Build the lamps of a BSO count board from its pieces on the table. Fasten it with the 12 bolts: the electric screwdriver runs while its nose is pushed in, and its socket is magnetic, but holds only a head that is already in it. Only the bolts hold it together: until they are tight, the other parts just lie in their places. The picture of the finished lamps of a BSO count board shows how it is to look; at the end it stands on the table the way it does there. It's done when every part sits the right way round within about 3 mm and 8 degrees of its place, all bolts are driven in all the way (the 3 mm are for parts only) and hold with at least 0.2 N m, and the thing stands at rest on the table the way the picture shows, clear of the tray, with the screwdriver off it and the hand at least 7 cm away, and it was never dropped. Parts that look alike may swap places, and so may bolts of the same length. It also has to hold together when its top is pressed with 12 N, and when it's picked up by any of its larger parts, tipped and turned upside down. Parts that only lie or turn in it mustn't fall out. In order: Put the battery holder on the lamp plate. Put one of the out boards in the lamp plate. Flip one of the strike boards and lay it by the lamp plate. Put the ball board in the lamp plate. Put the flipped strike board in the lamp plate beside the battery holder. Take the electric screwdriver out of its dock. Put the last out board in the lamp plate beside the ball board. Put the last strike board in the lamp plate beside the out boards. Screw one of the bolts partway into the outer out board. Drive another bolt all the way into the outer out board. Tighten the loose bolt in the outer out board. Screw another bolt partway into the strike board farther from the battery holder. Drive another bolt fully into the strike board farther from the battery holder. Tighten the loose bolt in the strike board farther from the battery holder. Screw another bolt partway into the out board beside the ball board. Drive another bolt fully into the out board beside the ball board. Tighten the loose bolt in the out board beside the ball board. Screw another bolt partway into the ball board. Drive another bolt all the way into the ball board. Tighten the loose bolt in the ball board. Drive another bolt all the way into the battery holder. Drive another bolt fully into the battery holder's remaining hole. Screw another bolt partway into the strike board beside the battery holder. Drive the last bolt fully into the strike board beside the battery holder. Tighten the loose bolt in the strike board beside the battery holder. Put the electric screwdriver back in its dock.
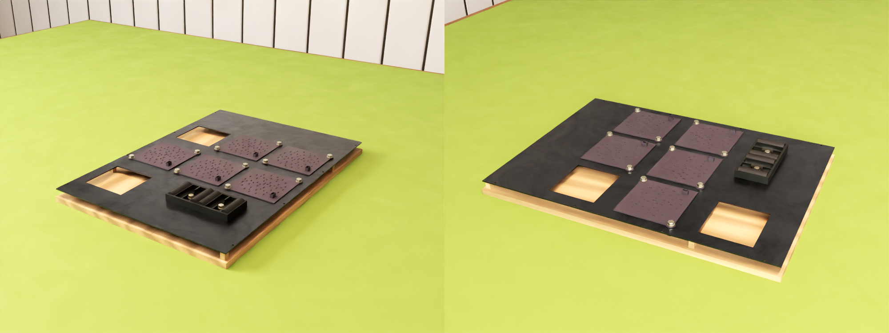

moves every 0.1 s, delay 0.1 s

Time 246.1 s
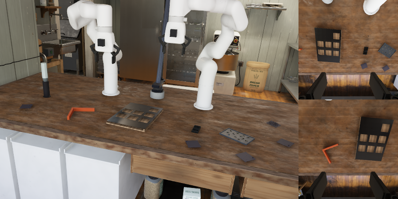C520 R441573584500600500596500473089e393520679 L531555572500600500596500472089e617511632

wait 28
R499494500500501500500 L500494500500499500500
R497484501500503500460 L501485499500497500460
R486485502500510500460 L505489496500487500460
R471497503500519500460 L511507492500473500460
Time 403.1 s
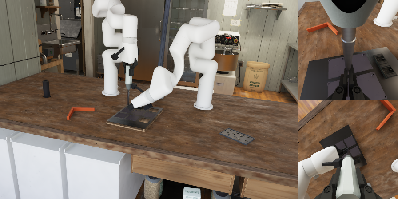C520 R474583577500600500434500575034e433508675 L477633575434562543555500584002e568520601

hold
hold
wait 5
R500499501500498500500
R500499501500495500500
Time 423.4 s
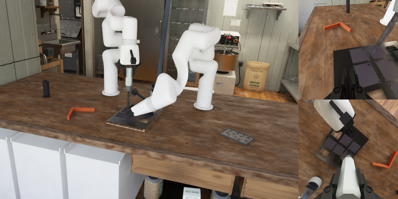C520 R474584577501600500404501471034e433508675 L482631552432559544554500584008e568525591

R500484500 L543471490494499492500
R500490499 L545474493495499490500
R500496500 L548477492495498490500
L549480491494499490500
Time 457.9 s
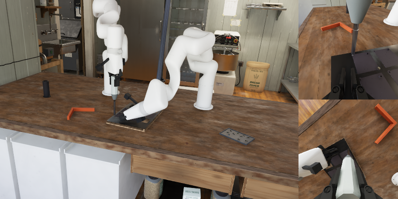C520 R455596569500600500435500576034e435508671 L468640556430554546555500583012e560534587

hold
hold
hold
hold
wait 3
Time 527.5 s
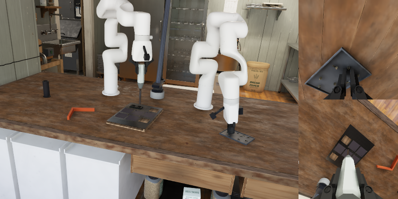C520 R490579570501600500404501471034e442509665 L611645540516599500501500600008e597511612

hold
L500502501500500500494
L500499501
hold
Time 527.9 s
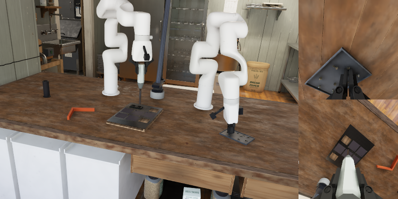C520 R490579570501600500404501471034e442509665 L611645540515599500501500600002e597511612

L500502500
hold
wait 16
R498499500 L500500500
R491499497 L498492500
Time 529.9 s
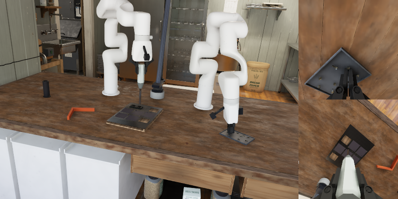C520 R490579570501600500404501471034e442509665 L611645540515599500501500600002e597511612

R481498494 L495481501500501501500
R472498491 L488472500500502504500
R469499490 L480470502501502506500
R473499491 L470468503501503508500
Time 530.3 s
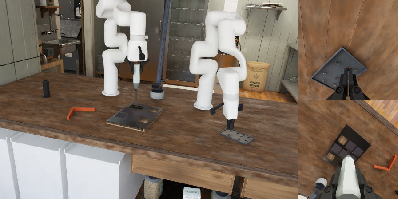C520 R481579567501600500404501471034e440509666 L607636540512599499503500600002e595508622

R478498493 L461466504501504511500
R486498495 L457469505502505513500
R490499497 L453472505502505514500
R496499499 L452477505502505515500
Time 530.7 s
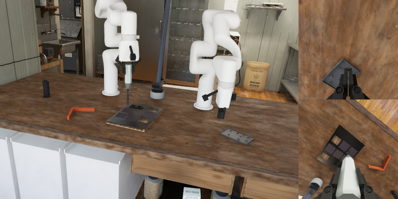C520 R472579564501600500404501471034e439509666 L590622542496600500509500600002e593508634

L451481506502505516500
L449486506502505516500
L448492506503506516500
L446497507503506516500
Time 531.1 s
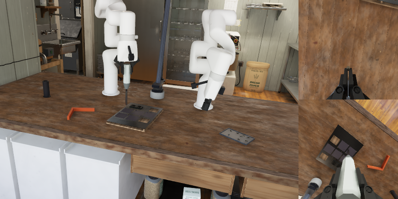C520 R472579564501600500404501471034e439509666 L572615545477597503515500599002e593508637

L447498506503505516500
L446499507504505517500
L447500507504506517500
L446499507504506516500
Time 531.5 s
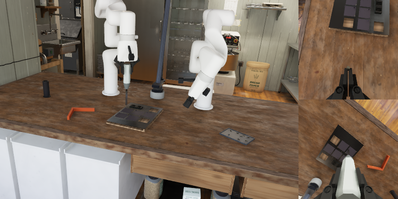C520 R472579564501600500404501471034e439509666 L548614548456589511524500597002e593508632

L447500508505505516500
L448502507505505516500
L447506507505506516500
L448510506505505515500
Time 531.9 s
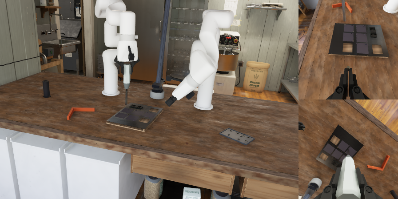C520 R472579564501600500404501471034e439509666 L522614551436573523534500594002e588509618

L450515507506505514500
L450520508506505514500
L453524506505504514500
L454528506505504513500
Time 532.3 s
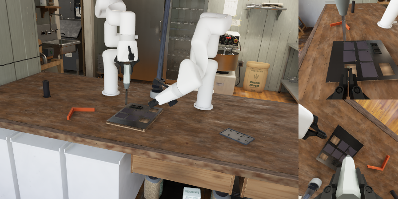C520 R472579564501600500404501471034e439509666 L500621554425556534541500591002e580516601

L457528507505504511500
L464523508504503509500
L470518508503502507500
L475512507502500504500
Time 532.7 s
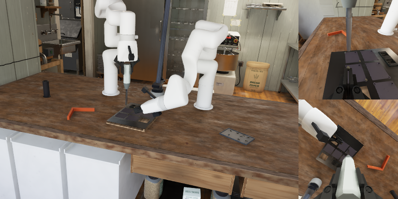C520 R472579564501600500404501471034e439509666 L483631557420542542547500588002e573527587

L479507507502500502500
L486503505
L492501504
L496500503
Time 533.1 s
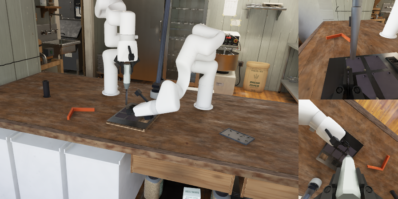C520 R472579564501600500404501471034e439509666 L476633560419538543547500588002e570529585

hold
hold
hold
hold
hold
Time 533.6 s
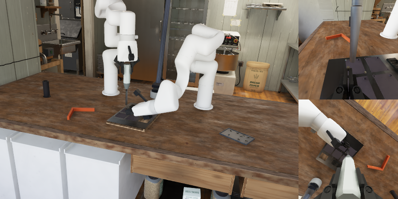C520 R472579564501600500404501471034e439509666 L475634561419539543547500588002e570529586

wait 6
R500499499
R500503497
R499507494
R499508495
R499505496
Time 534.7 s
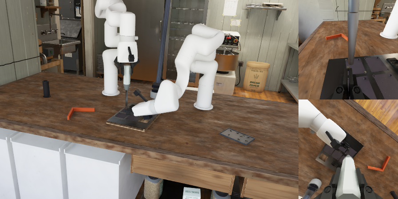C520 R471581563501600500404501471034e440509664 L475634561419539543547500588002e570529586

R500503498 L500499500
R500503500
hold
R500499500
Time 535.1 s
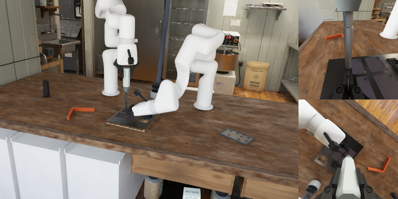C520 R471583562501600500404501471034e440509664 L475633561419539543547500588002e570529586

R500499499
R501500500
hold
hold
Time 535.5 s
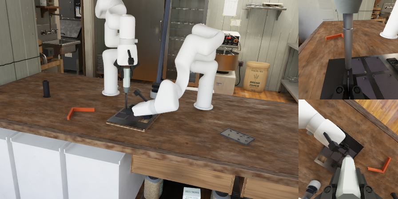C520 R472583562501600500404501471034e440509664 L475633561419539543547500588002e570529586

R500499501
R499499501
hold
R498500499
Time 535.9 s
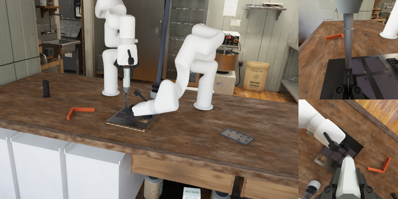C520 R472583562501600500404501471034e440509664 L475633561419539543547500588002e570529586

R499500498
R500500498
hold
R502500500
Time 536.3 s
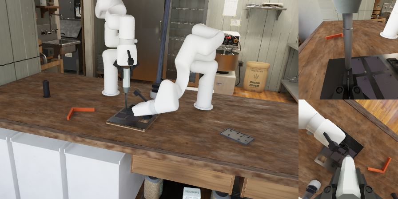C520 R471583562501600501404501471034e440509663 L475633561419539543547500588002e570529586

R501500501
hold
hold
hold
